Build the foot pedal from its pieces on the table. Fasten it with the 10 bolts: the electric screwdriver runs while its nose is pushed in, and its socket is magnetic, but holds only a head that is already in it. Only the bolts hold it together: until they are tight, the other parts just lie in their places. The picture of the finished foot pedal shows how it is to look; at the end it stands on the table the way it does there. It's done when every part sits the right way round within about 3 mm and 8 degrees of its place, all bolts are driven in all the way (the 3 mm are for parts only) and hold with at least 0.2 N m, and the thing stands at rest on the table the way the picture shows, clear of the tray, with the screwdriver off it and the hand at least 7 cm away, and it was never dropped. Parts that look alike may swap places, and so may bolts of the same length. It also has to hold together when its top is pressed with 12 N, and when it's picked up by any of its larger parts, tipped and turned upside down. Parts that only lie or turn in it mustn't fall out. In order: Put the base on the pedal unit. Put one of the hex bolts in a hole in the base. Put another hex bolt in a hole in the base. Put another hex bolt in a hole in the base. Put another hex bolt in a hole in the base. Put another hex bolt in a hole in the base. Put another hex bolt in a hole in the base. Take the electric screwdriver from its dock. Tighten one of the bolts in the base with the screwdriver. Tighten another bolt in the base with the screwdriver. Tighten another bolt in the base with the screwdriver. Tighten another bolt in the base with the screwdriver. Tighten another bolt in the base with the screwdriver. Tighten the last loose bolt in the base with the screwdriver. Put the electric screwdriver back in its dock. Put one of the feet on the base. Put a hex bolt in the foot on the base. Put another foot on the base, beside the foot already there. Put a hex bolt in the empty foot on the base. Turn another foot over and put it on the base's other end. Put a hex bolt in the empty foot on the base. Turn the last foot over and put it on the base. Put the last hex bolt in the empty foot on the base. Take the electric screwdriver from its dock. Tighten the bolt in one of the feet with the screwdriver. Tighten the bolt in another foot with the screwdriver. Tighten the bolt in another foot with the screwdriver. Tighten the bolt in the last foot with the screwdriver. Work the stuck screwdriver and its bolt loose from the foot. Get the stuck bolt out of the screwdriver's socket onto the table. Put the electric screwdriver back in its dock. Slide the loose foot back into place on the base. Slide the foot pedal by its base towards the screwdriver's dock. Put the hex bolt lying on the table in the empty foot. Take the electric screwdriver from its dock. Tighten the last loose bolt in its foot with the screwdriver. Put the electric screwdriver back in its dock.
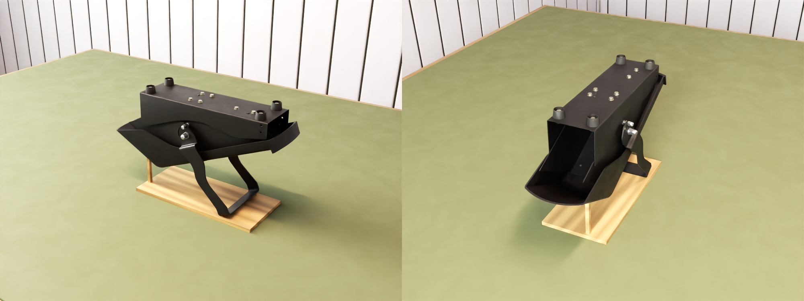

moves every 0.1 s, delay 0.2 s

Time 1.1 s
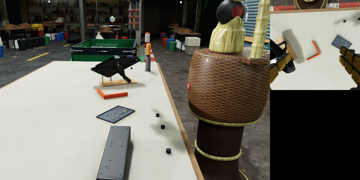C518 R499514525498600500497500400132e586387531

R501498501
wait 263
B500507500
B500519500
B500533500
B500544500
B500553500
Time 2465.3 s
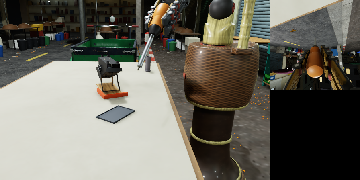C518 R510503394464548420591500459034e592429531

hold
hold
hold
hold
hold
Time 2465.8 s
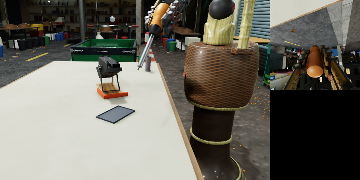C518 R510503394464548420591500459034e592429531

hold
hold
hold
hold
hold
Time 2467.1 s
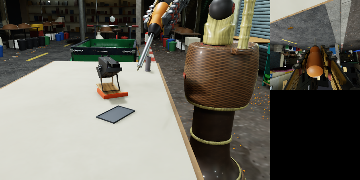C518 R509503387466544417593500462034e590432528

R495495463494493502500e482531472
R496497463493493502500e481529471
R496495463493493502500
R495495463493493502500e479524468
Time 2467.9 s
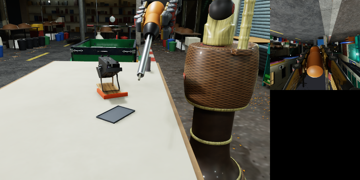C518 R503502356481530407598500480034e576450507

R494496463493493501500e476527463
R494496462493494501500e476530462
R495496464493494501500
R495495467494494501500e479533466
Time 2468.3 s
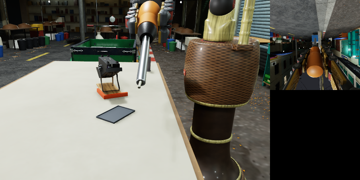C518 R500502340490523403599500490034e568456494

R496497474495495501500
R496494479495497500500
R499497489497498500500
R501496497
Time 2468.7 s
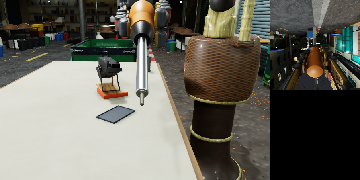C518 R497502326497517401600501497034e560466483

hold
hold
hold
hold
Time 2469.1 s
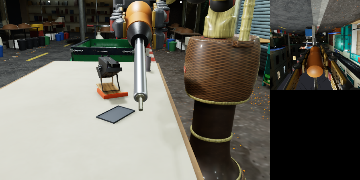C518 R496502323498515401600501499034e558471480

hold
R503497503
hold
hold
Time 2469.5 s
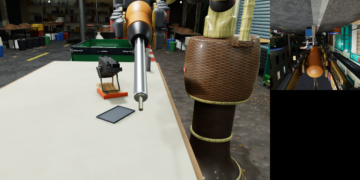C518 R496502323498515401600501499034e558472480

hold
hold
hold
hold
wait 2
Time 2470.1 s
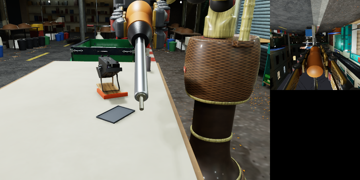C518 R496502323498515401600501499034e558472480

hold
hold
hold
hold
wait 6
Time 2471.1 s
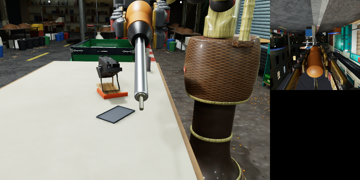C518 R496502323498515401600501499034e558472480

hold
hold
hold
hold
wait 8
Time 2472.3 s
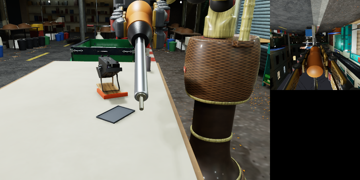C518 R496502323498515401600501499034e558472480

hold
hold
hold
hold
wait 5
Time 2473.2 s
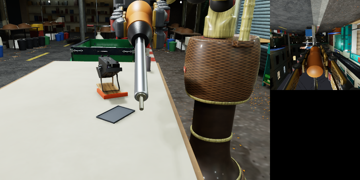C518 R496502323498515401600501499034e558472480

hold
hold
hold
hold
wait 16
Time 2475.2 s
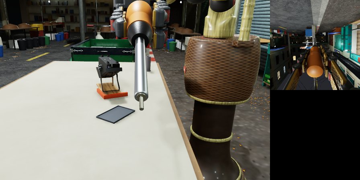C518 R496502323498515401600501499034e558472480

hold
hold
hold
hold
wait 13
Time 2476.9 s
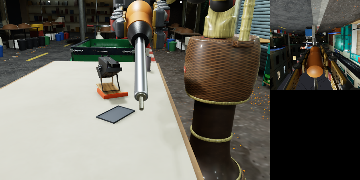C518 R496502323498515401600501499034e558472480

hold
hold
hold
hold
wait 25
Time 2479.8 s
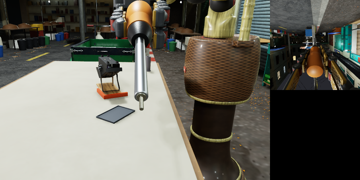C518 R496502323498515401600501499034e558472480

hold
hold
hold
hold
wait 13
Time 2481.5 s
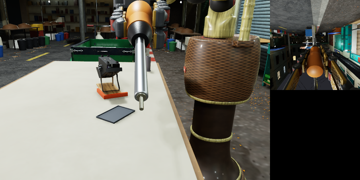C518 R496502323498515401600501499034e558472480

hold
hold
hold
hold
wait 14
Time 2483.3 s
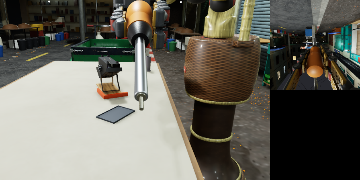C518 R496502323498515401600501499034e558472480

R503497508501501500500
R503497514502501500500e499483501
R504497522505502500500
R505496528507502500500
R506500534510502499500
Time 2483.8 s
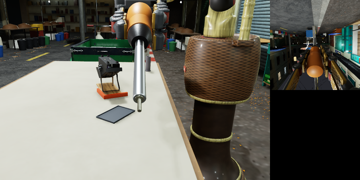C518 R496503326497517401600500497034e559468481

R505501536510503499500
R503499536511503499500
R503502536511503499500
R503502535511503499500
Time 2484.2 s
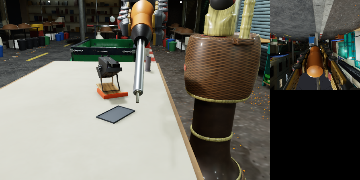C518 R498503338493528404600500493034e562450488

R504503536511503499500
R504502536511503499500
R504502535511503499500
R504503534511504498500
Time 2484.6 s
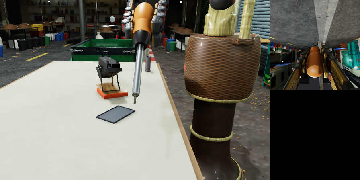C518 R499505352490542410599500489034e565435494

R503503533511504498500
R502505532512504499500
R501506529513504500500
R501509522514505501500
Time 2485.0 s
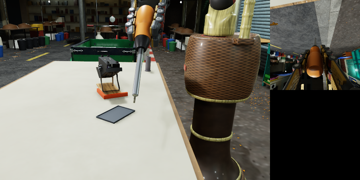C518 R500507365486555418599500484034e567421499

R500512515515505503500
R500513509514505504500
R500511505512504505500e501504483
R500509504510504505500
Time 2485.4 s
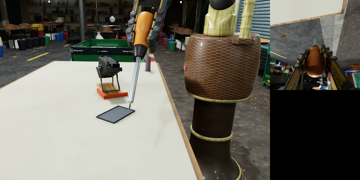C518 R499511373480570431597506478034e568411498

R500508503509503505500
R500508503509503505500
R499510502509502505500
R500512502509502506500
